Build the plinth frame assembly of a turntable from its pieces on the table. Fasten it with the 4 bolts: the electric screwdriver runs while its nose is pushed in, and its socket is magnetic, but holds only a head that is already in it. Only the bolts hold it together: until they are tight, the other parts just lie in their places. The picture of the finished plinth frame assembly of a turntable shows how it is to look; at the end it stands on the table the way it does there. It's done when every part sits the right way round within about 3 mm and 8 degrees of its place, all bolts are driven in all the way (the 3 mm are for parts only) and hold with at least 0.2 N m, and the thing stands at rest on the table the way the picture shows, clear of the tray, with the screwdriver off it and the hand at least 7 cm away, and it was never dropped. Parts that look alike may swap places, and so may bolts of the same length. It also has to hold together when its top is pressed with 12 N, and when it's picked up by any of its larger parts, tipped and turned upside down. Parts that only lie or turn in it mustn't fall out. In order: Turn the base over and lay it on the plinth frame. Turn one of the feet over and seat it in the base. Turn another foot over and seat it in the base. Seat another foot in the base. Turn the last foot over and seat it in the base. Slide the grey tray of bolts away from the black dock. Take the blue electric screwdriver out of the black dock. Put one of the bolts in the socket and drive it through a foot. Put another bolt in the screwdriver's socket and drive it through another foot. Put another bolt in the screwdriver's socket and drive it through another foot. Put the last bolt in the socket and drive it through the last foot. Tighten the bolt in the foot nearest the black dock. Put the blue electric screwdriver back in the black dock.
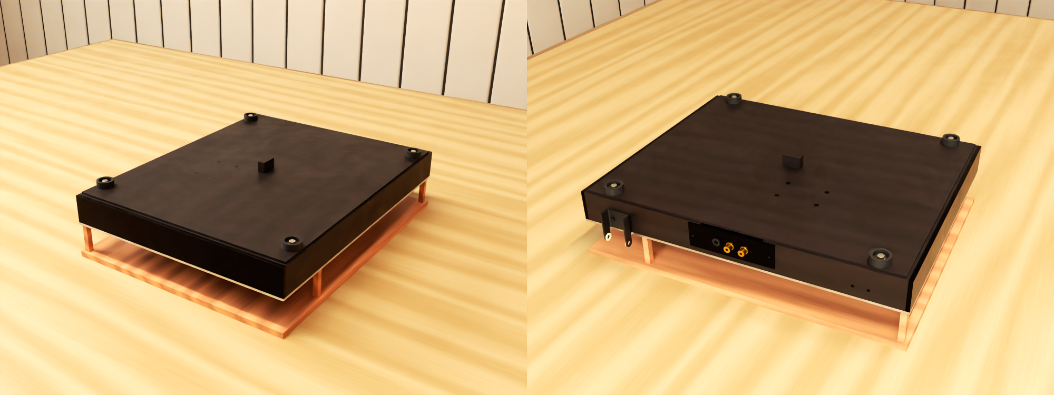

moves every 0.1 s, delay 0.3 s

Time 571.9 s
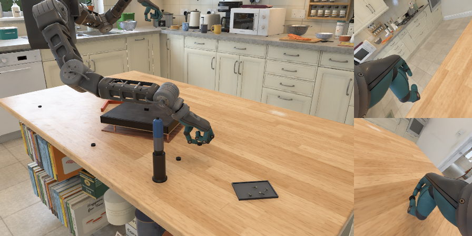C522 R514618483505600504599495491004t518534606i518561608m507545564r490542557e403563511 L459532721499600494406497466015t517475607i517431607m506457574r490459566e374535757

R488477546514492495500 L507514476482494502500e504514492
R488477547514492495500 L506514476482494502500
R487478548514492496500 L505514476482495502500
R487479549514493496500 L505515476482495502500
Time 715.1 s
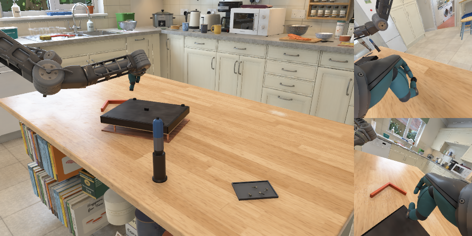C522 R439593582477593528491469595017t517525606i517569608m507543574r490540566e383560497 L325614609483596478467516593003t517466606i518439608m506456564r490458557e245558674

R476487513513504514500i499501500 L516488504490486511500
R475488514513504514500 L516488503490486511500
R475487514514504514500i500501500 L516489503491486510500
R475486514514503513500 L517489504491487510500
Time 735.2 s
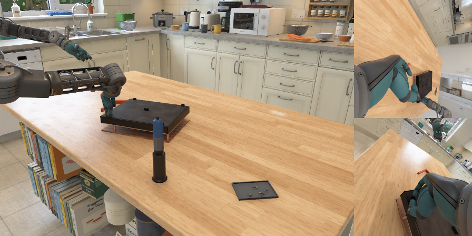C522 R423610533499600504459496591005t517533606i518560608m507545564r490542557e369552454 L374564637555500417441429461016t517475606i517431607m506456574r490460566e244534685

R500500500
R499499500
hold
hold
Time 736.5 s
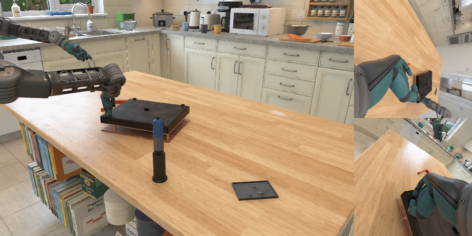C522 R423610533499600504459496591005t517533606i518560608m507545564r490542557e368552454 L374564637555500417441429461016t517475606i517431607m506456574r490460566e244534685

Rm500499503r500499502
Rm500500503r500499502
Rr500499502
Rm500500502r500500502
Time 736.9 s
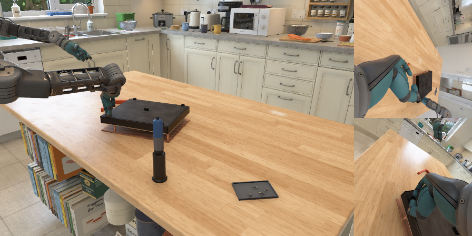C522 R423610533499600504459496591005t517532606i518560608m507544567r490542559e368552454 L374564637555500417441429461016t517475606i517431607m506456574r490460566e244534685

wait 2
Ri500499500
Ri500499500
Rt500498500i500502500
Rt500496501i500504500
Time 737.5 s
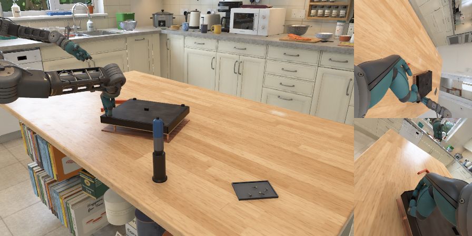C522 R422610533499600504459496591004t517532606i518560608m507543570r490541562e368552454 L374564637555500417441429461016t517475606i517431607m506456574r490460566e244534685

Rt500495500i500505499
Rt500497500i499505500m500500501r500499501
Rm500500503r500499502
Rr500499503
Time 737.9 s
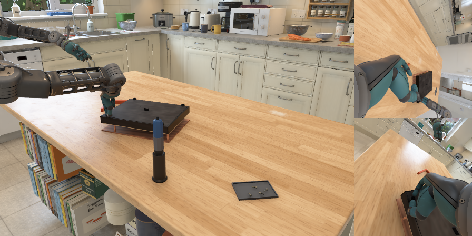C522 R422610533499600504459496591007t517530606i518562608m507543570r490541562e368552454 L374564637555500417441429461016t517475606i517431607m506456574r490460566e244534685

Rt500499501i500501500m500500503
R500499500
R500497499t500498500i500501500
R501493499t500499500i500501500r500500501
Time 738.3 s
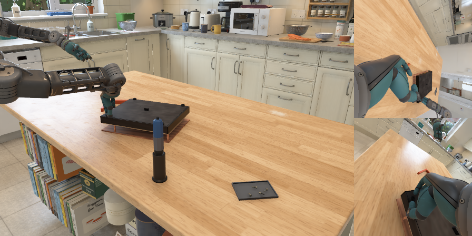C522 R423610533499600504459496591013t517527606i517566608m507543572r490540564e368552454 L374564637555500417441429461016t517475606i517431607m506456574r490460566e244534685

R502489500t500499500i500501500
R503485501
R504483502
R504486502
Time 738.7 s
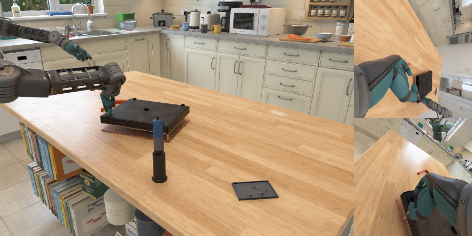C522 R423608532499600504459496591015t517526606i517568608m507543574r490540566e369551454 L374564637555500417441429461016t517475606i517431607m506456574r490460566e244534685

R503491502
R501496501
hold
hold
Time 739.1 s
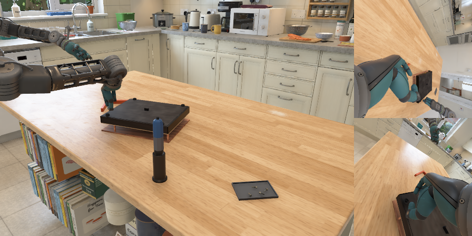C522 R424602533499600504459496591016t517525607i517568608m507543574r490540566e370550454 L374564637555500417441429461016t517475606i517431607m506456574r490460566e244534685

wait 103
B504501501
B512502503
B522505506
B532507509
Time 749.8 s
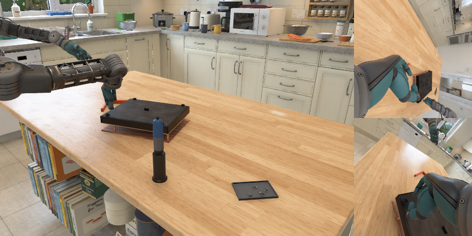C522 R424602533499600504459496591016t517525607i517568608m507543574r490540566e370550454 L374564637555500417441429461016t517475606i517431607m506456574r490460566e244534685

B542509512
B551510515
B558511517
B563511518
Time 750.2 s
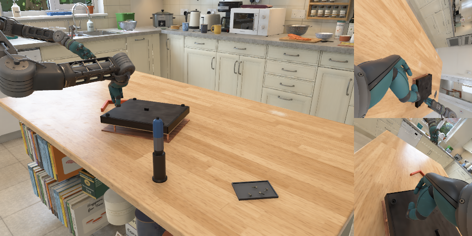C522 R431602543499600504458496591016t517525607i517568608m507543574r490540566e377550461 L379564646557500418442429460016t517475606i517431607m506456574r490460566e248534690

B567511519
B570511520
B572510520
B572509520
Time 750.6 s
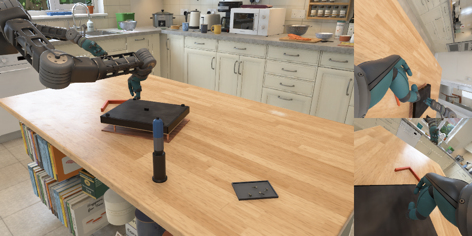C522 R447602564499600504454496589016t517525607i517568608m507543574r490540566e398550482 L390564664560500420443429458016t517475606i517431607m506456574r490460566e258534705

B570507520
B566506519
B560505517
B554504515
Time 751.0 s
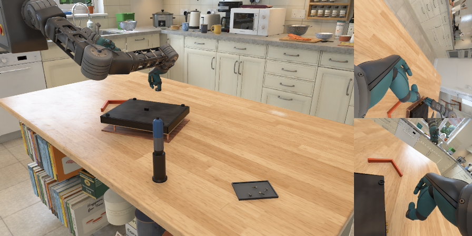C522 R470602597498600504448496586016t517525607i517568608m507543574r490540566e423550508 L407563694565500424446429454016t517475606i517431607m506456574r490460566e271534723

B546502513
B537502510
B527501508
B517500505
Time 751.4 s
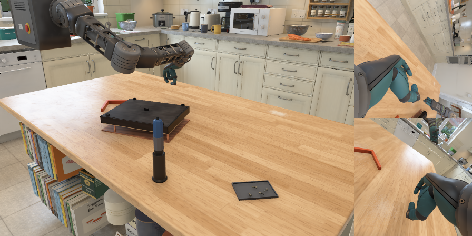C522 R487602622498600503444496583016t517525607i517568608m507543574r490540566e445550532 L419563715569500427448429452016t517475606i517431607m506456574r490460566e282534739

hold
hold
hold
hold
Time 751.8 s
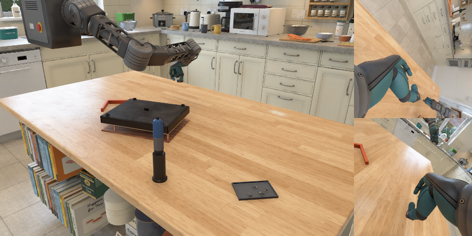C522 R494602632498600504443496582016t517525607i517568608m507543574r490540566e456550543 L424563724570500429449429451016t517475606i517431607m506456574r490460566e288534746

hold
hold
hold
hold
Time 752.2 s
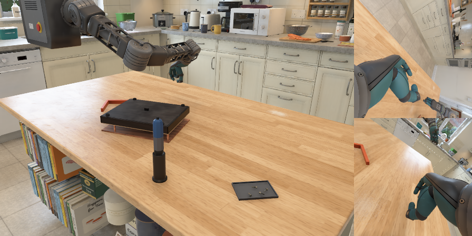C522 R494602631498600503443496582016t517525607i517568608m507543574r490540566e456550543 L424564723570500429449429451016t517475606i517431607m506456574r490460566e288534746

hold
hold
hold
hold
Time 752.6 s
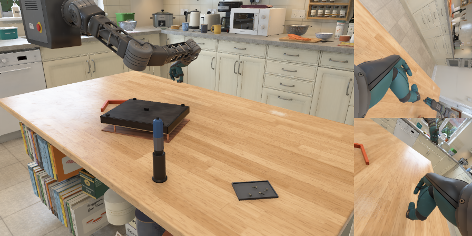C522 R494602631498600503443496582016t517525607i517568608m507543574r490540566e456550543 L424564723570500429449429451016t517475606i517431607m506456574r490460566e288534746

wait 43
Ri500501500
Rt503507501i500504503m500500499
Rt508519500i502519512m499499496r500500498
Rt514537495i505532514m499499494r500499496
Rt513540491i508532508m499497492r500499495
Rt507529491i507518501m500498494r500499496
Rt503518491i506506499m500498496r500499496
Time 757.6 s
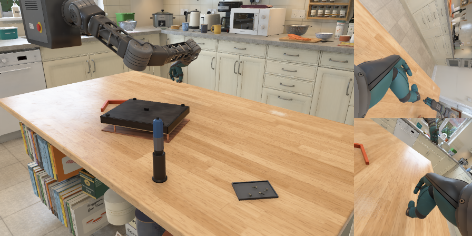C522 R494602631498600503443496582013t519529607i517571610m507543574r490540566e456550543 L424564723570500429449429451016t517475606i517431607m506456574r490460566e288534746

Ri504504499
Rt500505496
Rt500502498
hold
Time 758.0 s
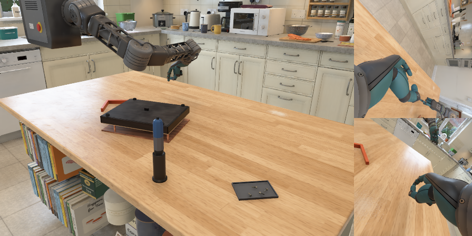C522 R494602631498600503443496582000t532571600i525606622m506541565r490539561e456550543 L424564723570500429449429451016t517475606i517431607m506456574r490460566e288534746

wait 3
R504498497500502500500
R509496493500504500500
R518493485500508500500
R527491479499511500500
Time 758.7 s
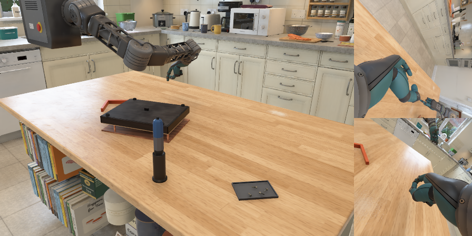C522 R494602631498600503443496582000t533578595i528609621m506540564r490538559e456550543 L424564723570500429449429451016t517475606i517431607m506456574r490460566e288534746

R536488473499514500500
R542486471500516500500
R544485469500518499500
R544485468501518500500
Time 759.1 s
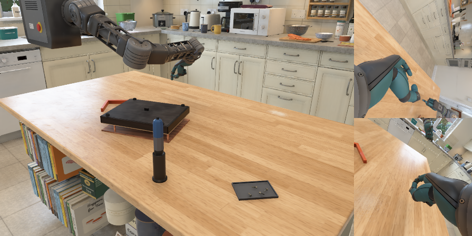C522 R500599626498600503451496587000t533578595i528609621m506540564r490538559e456547541 L424564724570500429449429451016t517475606i517431607m506456574r490460566e288534746

R543485468501518500500
R542485468501519500500
R541484467501519500500e503487496
R541483466502519500500
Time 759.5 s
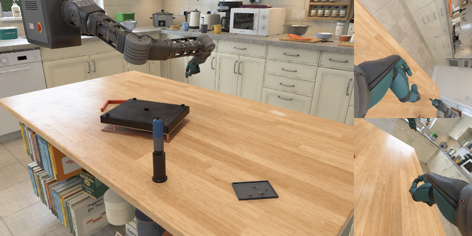C522 R518593614499600504474496596000t533578595i528609621m506540564r490538559e456542538 L424564723570500429449429451016t517475606i517431607m506456574r490460566e288534746

R540484464502519499500
R537487463502519499500
R535492462501520499500
R533495461501520499500
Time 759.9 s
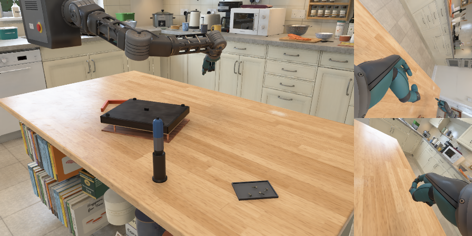C522 R535587600500600507500493600000t533578595i528609621m506540564r490538559e458538537 L424564723570500429449429451016t517475606i517431607m506456574r490460566e288534746

R532498461502520499500
R531499461502520499500
R529500461502520499500
R526501461501520498500
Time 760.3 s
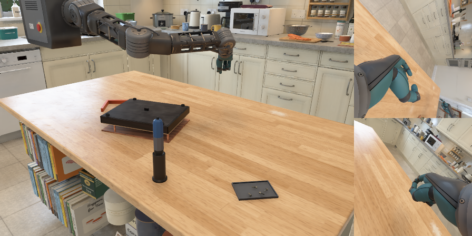C522 R550583585503600509527491596000t533578595i528609621m506540564r490538559e459535537 L424564723570500429449429451016t517475606i517431607m506456574r490460566e288534746

R523501462501520498500e500493497
R520501462501520498500
R516499461501520498500
R512499459501520499500
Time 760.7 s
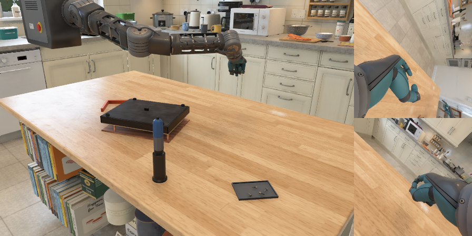C522 R562583569507599511553487584000t533578595i528609621m506540564r490538559e460535538 L424564724570500429449429451016t517475606i517431607m506456574r490460566e288534746

R508499458501520498500
R507499458501520498500
R503500460500520498500e487497483
R501499460500520498500
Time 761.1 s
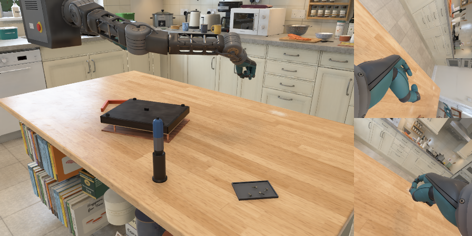C522 R568582553511599510574485566000t533578595i528609621m506540564r490538559e458532535 L424564724570500429449429451016t517475606i517431607m506456574r490460566e288534746

R497499459500520498500
R495499458501520498500
R492501458500520498500
R489503458500520498500
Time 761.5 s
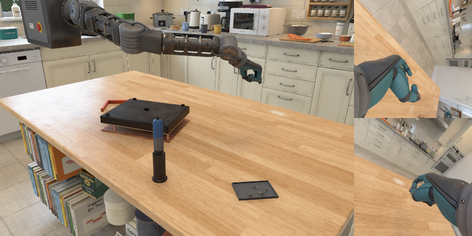C522 R570582536517598507589482542000t533578595i528609621m506540564r490538559e453531528 L424564724570500429449429451016t517475606i517431607m506456574r490460566e288534746

R484504458500520498500
R481504457500520498500
R480504455500520498500
R479504454500520498500
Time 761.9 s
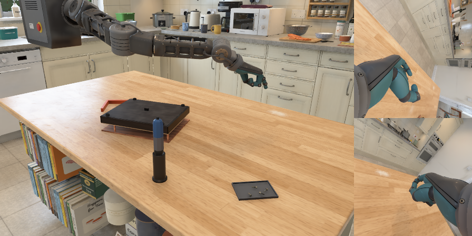C522 R568582519521598503596479516000t533578595i528609621m506540564r490538559e446532522 L424564724570500429449429451016t517475606i517431607m506456574r490460566e288534746

R477506454499520498500
R474507455499520498500
R471509455499520498500
R469510455499520498500e476522498
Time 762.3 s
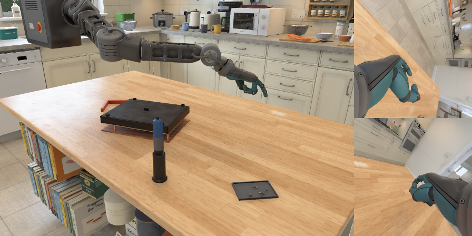C522 R561583503524597498597476491000t533578595i528609621m506540564r490538559e436535516 L424564723570500429449429451016t517475606i517431607m506456574r490460566e288534746

R469510455499520498500
R469509455499520498500
R468508454498519499500
R467508455498519499500
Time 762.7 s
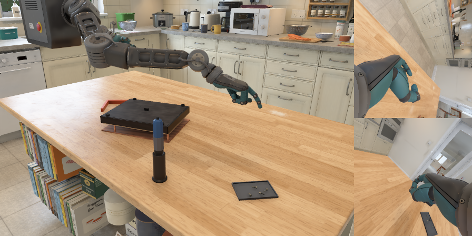C522 R550586484525596490590473465000t533578595i528609621m506540564r490538559e426541513 L424564723570500429449429451016t517475606i517431607m506456574r490460566e288534746

R467509456498519499500
R468509457499518499500e490506500
R471507461499516499500
R474506466498514499500
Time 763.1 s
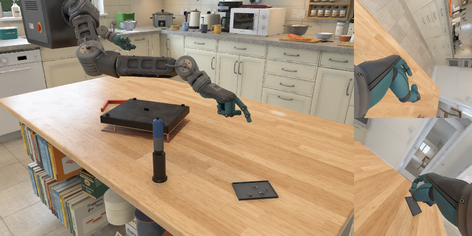C522 R535590462523595481574470440000t533578595i528609621m506540564r490538559e419548513 L424564723570500429449429451016t517475606i517431607m506456574r490460566e288534746

R480505477498511499500
R487503487499507500500
R493501494500504500500
hold
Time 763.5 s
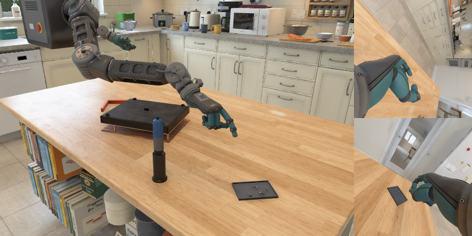C522 R523593446520595475558468425000t533578595i528609621m506540564r490538559e415550514 L424564723570500429449429451016t517475606i517431607m506456574r490460566e288535746

hold
R500500500
hold
hold
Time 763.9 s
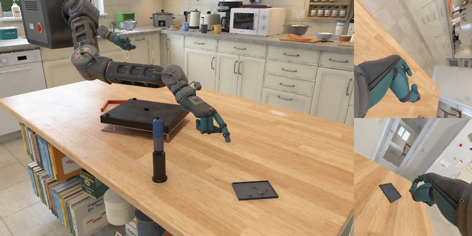C522 R519594442518595473553467421000t533578595i528609621m506540564r490538559e415551514 L424564723570500429449429451016t517475606i517431607m506456574r490460566e288535746

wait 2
R500501500 L500501500
R500506500 L500506500
R500514500e500513499 L500514500e500514500
R500523500e499523499 L500523500e500524500
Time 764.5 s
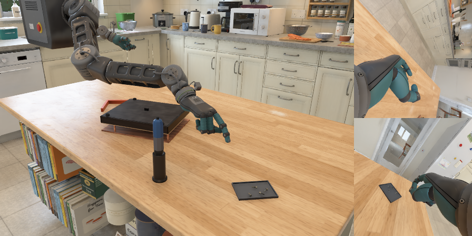C522 R519594442518595473553467421000t533578595i528609621m506540564r490538559e415551514 L424564724570500429449429451016t517475606i517431607m506456574r490460566e288535746

R500529500e499531498 L500528500e500530501
R501529500e499532498 L500528500e500530501
R501528500e498531497 L500528500e500530502
R500524500e498528496 L500525500e500526502
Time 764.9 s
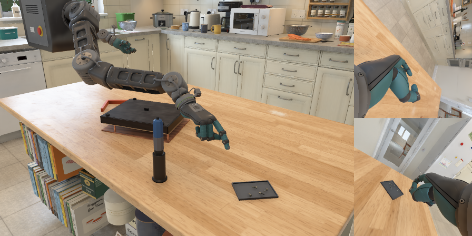C522 R519601442518595473553467421000t533578595i528609621m506540564r490538559e415555514 L424571724570500429449429451016t517475606i517431607m506456574r490460566e288540746

R500517500e497522495 L500517500e500519503
R500508500 L500508500
hold
hold
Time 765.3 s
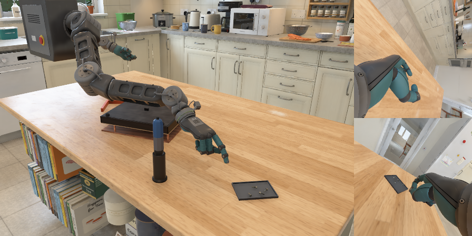C522 R519611442518594473553467422000t533578595i528609621m506540564r490538559e415566515 L424580724570500429449429451016t517475606i517431607m506456574r490460566e288551746

hold
R500501500
hold
hold
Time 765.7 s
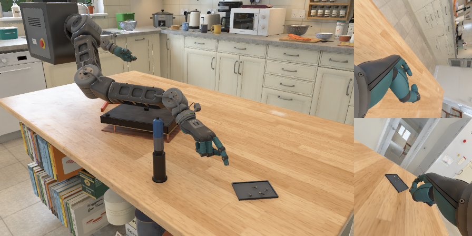C522 R519612442518595473553467421000t533578595i528609621m506540564r490538559e415569514 L424582724570500429449429451016t517475606i517431607m506456574r490460566e288553746

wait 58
Re498494496
Re497486491
Re497480489
Re498479489
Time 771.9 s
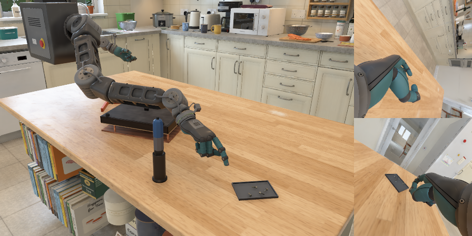C522 R519613442518595473553467421000t533578595i528609621m506540564r490538559e415569514 L424582724570500429449429451016t517475606i517431607m506456574r490460566e288553746

Re499478490
Re500479491
hold
hold
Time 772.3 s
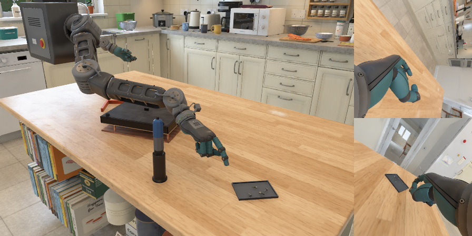C522 R519612442518595473553467421000t533578595i528609621m506540564r490538559e414562510 L424582724570500429449429451016t517475606i517431607m506456574r490460566e288553746

hold
hold
hold
hold
